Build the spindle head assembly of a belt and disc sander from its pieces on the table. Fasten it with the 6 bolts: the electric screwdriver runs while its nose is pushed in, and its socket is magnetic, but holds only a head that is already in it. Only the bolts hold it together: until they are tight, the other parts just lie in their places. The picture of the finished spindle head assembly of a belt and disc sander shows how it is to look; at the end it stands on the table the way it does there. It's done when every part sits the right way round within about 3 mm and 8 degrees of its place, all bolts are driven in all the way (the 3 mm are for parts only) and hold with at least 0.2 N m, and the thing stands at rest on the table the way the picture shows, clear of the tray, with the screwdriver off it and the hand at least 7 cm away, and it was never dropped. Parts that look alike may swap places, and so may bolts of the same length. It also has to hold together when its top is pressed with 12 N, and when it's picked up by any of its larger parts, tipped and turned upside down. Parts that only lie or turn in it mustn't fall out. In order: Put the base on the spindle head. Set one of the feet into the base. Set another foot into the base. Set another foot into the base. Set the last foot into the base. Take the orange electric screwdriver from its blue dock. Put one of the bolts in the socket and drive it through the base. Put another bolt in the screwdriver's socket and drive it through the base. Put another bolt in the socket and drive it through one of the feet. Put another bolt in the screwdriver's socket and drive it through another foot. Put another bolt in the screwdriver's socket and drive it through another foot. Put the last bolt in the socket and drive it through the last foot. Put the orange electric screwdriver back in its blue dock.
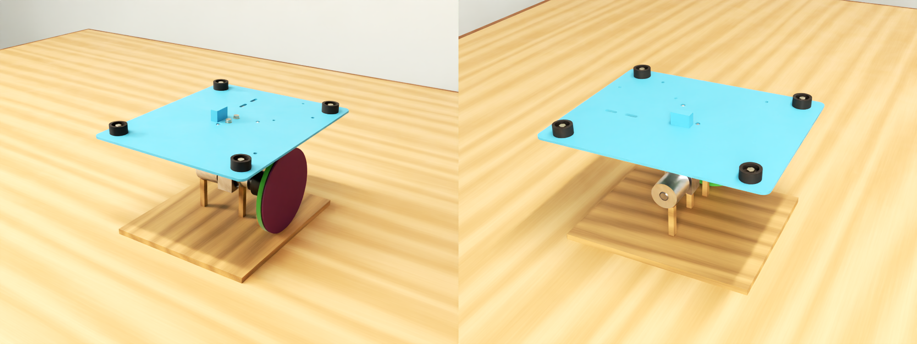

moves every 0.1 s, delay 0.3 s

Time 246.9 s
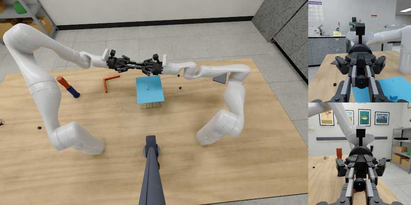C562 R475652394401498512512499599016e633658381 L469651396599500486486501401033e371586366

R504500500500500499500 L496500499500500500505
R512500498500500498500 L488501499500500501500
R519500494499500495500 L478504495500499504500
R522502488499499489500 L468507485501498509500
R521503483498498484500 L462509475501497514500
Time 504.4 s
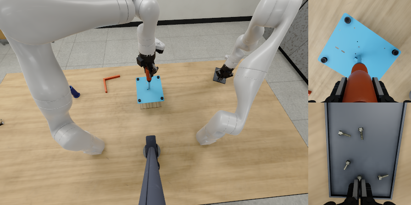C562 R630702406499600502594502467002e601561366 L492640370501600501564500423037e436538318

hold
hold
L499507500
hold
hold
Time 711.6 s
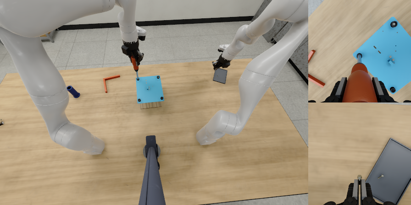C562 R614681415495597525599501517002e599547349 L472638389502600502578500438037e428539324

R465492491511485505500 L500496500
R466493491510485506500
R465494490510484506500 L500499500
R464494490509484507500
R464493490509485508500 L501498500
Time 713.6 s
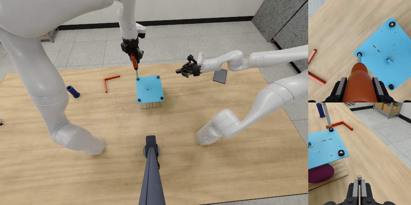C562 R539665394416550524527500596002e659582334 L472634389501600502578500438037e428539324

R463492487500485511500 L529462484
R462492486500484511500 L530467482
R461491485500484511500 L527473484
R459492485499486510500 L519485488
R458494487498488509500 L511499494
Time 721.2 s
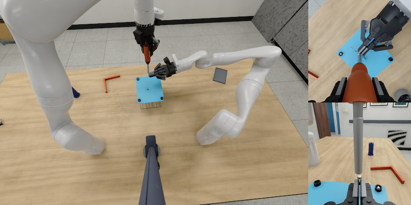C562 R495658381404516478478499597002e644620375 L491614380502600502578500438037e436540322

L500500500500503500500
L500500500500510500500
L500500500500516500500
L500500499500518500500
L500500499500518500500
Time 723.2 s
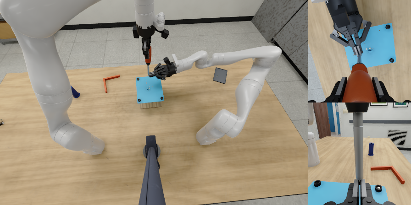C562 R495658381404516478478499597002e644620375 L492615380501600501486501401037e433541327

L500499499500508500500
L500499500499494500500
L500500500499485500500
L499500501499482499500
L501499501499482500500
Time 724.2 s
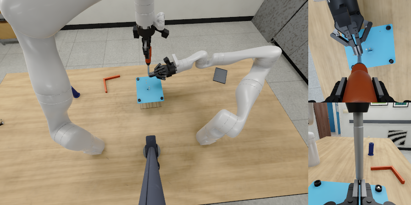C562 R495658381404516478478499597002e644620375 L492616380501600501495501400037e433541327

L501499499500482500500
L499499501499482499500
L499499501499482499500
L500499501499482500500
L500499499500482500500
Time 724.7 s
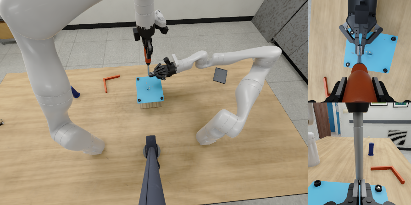C562 R495658381404516478478499597002e644620375 L492616380501600502529501404037e434540325

L500500500500482500500
L500499500500482500500
L500500501499482500500
L500499500500482500500
L500499500500483500500
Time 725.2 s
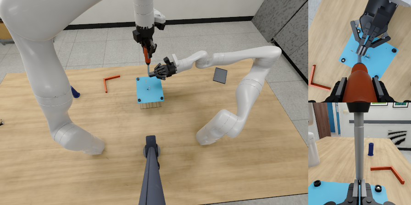C562 R495658381404516478478499597002e644620375 L492616380502600502559500419037e435540323

L500499499500494500500
L500500500500508500500
L500500501499516500500
L500500501499513500500
L500500499500506500500
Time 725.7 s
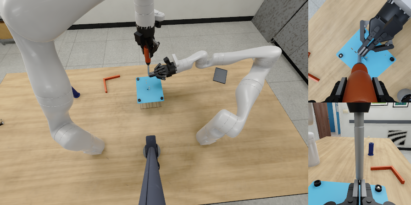C562 R495658381404516478478499597002e644620375 L492616380502600502575500433037e436540322

hold
L501500499
hold
hold
hold
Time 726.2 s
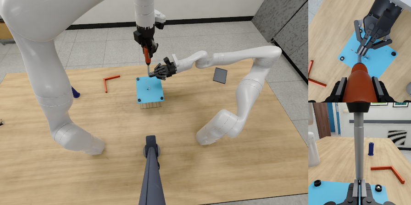C562 R495658381404516478478499597002e644620375 L492616380501600502564501423037e435540323

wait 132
R500500500500500500514
R500500500500500500504
hold
hold
R504500501
R511500502
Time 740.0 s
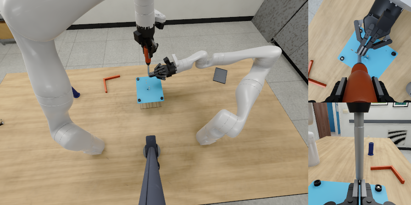C562 R495658381404517478478499597004e644620375 L492616380501600502564501423037e436540323

R522502506500501498500
R534504509501503494500
R541505512502506489500e519453468
R542507511502508486500
R539508511502509484500 L502500497
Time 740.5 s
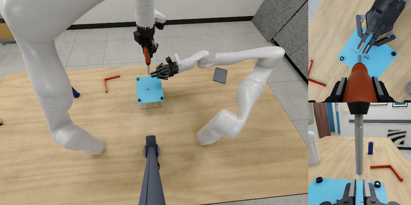C562 R500658382404517479478499598010e647619372 L492616380502600502564500423037e436540323

R537508511502510483500 L506502490
R535508511501510483500 L513505479
R536509511500509483500 L520508468
R535508512500509483500 L525512462
R534507511500509484500 L527515458
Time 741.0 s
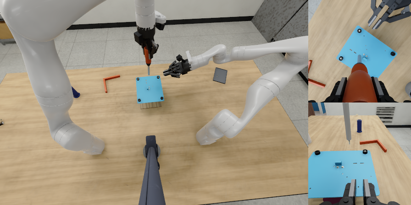C562 R521662388409541494493500600010e653591354 L493617379502600501564500423037e436540323

R533507510499510484500 L526518458
R534507510498511484500 L525520460
R533506508497511484500 L519520469500500499500
R533506508497512485500 L512520483
R532506510497513486500 L505515495
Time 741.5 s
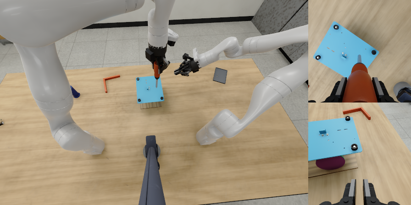C562 R540666394425566508511500599010e642565340 L505624359501600502564501423037e439538315

R532508511496513487500 L502507499
R531508510496514488500
R531508509496515489500 L500498500
R530508508495516490500
R528507508495516491500
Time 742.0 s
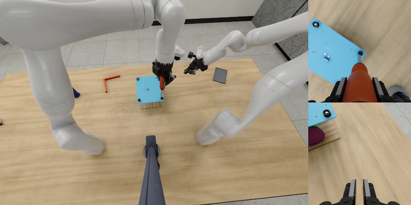C562 R557669398447583517533501594010e624548332 L511633350502600502564500423037e441538314

R526505506495516491500
R526505506495517492500
R527505506495517493500
R527506505495517494500
R525505506496518495500
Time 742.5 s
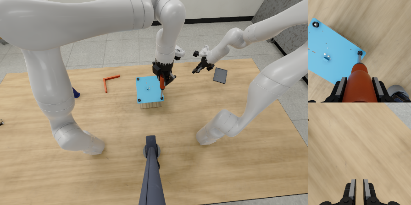C562 R573673402468592521558502581010e610542332 L511633350502600502564500423037e441538314

R524506506496518496500
R522506507496518497500
R522506506496518497500
R523505507496518497500
R523506505496519498500
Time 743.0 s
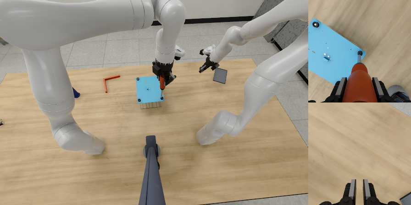C562 R587676405483596521581501558010e601540335 L511633350502600502564500423037e441538314

R522506505496519498500
R520505505497518498500
R520504505497518499500
R521505504496519499500
R521505506497519499500
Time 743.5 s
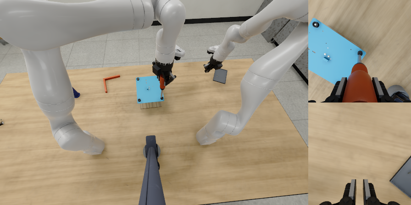C562 R599679407493598518596502527010e597542342 L511633350502600502564500423037e441538314

R521506506497518500500
R522507505496518500500
R522507505496518500500
R520506506497518500500
R520508505497518501500
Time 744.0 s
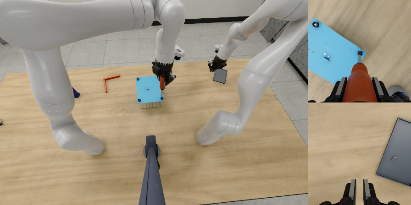C562 R609681410499599513600502493010e595546348 L511633350502600502564500423037e441538314

R519509505497518501500
R520510505497519501500
R519511506497518501500
R518515505497517502500
R515518504498513502500
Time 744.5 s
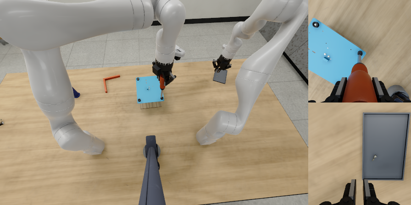C562 R620685413501600507592502460010e596552357 L511633350502600502564500423037e441538313

R508520502499507501500
R503516501500503500500
R501508501
hold
hold
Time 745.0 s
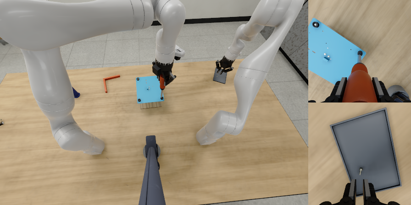C562 R627693415499600502579502438010e600560365 L511633350502600502564500423037e441538313

hold
hold
R500500500
hold
hold
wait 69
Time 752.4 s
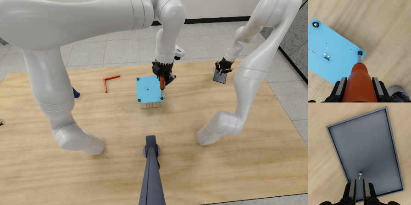C562 R628695415499600502578502437010e601561366 L511633350502600502564500423037e441538314

hold
hold
hold
hold
hold
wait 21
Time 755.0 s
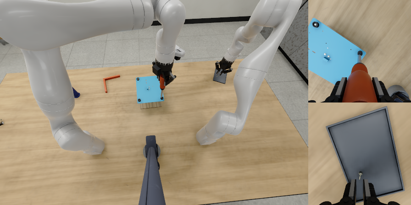C562 R628695415499600502578502437010e601561366 L511633350502600502564500423037e441538314

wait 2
R500504500500505500500
R500507500500510500500
R500510499499510500500
R501509500500507500500
R500509501500504500500
R500507500
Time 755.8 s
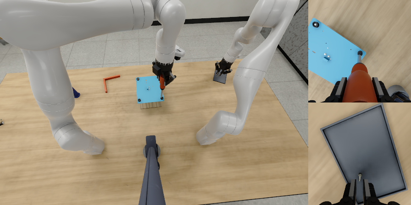C562 R628697415500600502572502431010e600562367 L511633350502600502564500423037e441538314

R500505500
R500503500
R500502500
R500501500500500500497
hold
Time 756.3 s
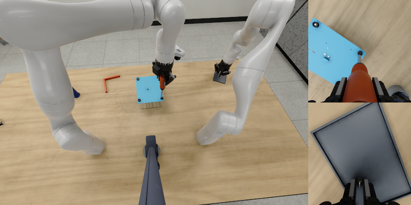C562 R628701415500600502568502427010e600564369 L511633350502600502564500423037e441538314

hold
hold
hold
R501500499
R502500498
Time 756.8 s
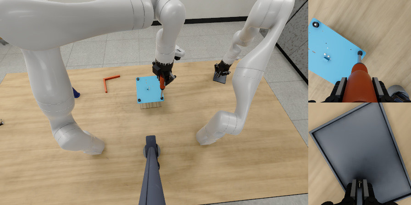C562 R628701415500600502568502427007e601564370 L511633350502600502564500423037e441538314

R503500497
R503500497
hold
R500500499500500500503
hold
R500500500
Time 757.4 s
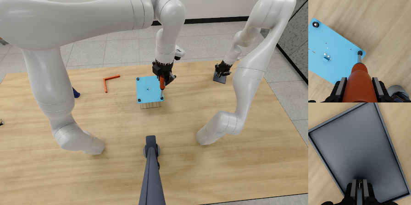C562 R629701414500600502568502427007e601564369 L511633350502600502564500423037e441538314

hold
hold
hold
hold
hold
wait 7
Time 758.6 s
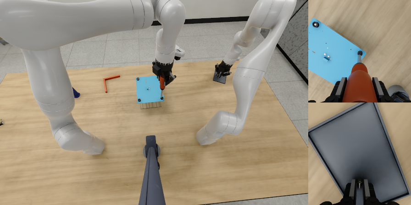C562 R629701414500600502568502427009e601564369 L511633350502600502564500423037e441538314

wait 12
R499500499
R498500498
R497501497
R497501498
R498501498
hold
R500500500500500500491
hold
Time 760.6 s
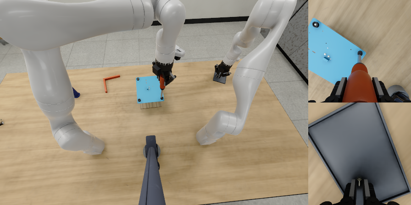C562 R628702413500600502568502427009e601564369 L511633350502600502564500423037e441538314

hold
hold
hold
hold
hold
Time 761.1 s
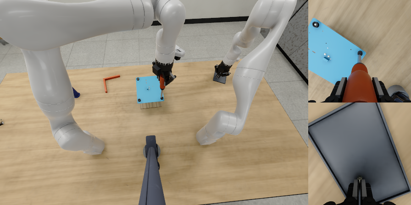C562 R628702413500600502568502427002e601563369 L511633350502600502564500423037e441538314

hold
hold
hold
hold
hold
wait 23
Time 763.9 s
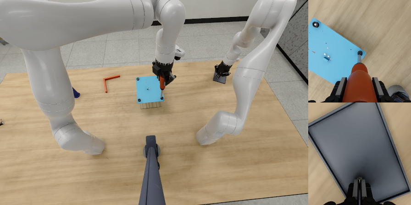C562 R628702413500600502568502427002e601563369 L511633350502600502564500423037e441538314

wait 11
L500500500
L502502500
L504505500
L503506500
L501505500
L500503500
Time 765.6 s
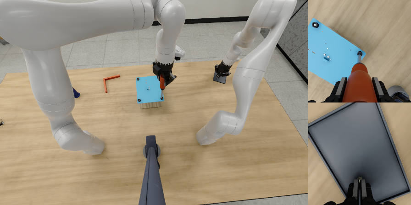C562 R628702413500600502568502427002e601563369 L511633350502600502564500423037e441538314

L500502500
L500501500
hold
hold
hold
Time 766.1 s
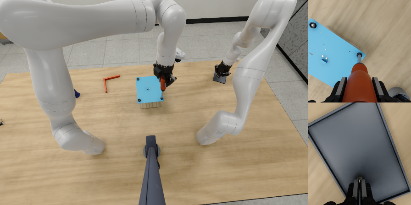C562 R628702413500600502568502427002e601563369 L512636350502600502564500423037e442539314

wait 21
L499499501
L498500501
L498502501
L499502500
L500502500
hold
hold
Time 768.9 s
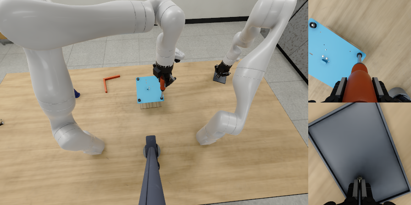C562 R628702413500600502568502427002e601563369 L512637351502600502564500423037e442539314

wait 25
L500499500
L499498500
hold
hold
L500500500
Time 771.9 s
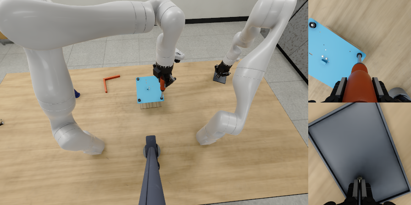C562 R628702413500600502568502427002e601563369 L512637351502600502564500423037e442539315

hold
L500501499
hold
hold
L500501500
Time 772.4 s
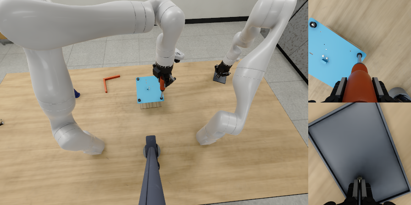C562 R628702413500600502568502427002e601563369 L511637351502600502564500423037e442539314

hold
L500501501499500500500
hold
hold
hold
hold
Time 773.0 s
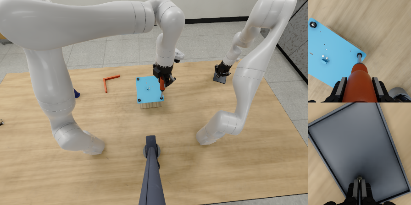C562 R628702413500600502568502427002e601563369 L511637351502600502564500423037e442539314

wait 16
L500500500
L500499500
hold
L501498499
L501499499
L501500499
hold
L500501500
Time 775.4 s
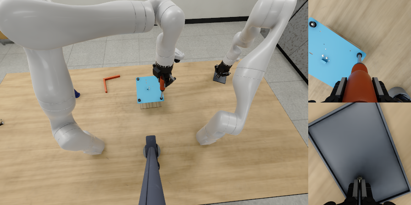C562 R628702413500600502568502427002e601563369 L511637350502600501564500423037e442539315

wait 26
L500500500
L500499501
L501498501
hold
L501499501
L501500501
L500501500
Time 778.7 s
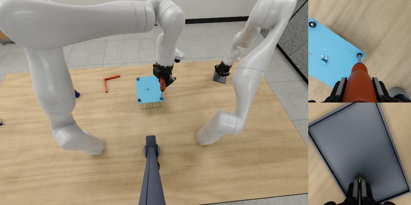C562 R628702413500600502568502427002e601563369 L512637351502600501564500423037e442539315

hold
hold
hold
hold
hold
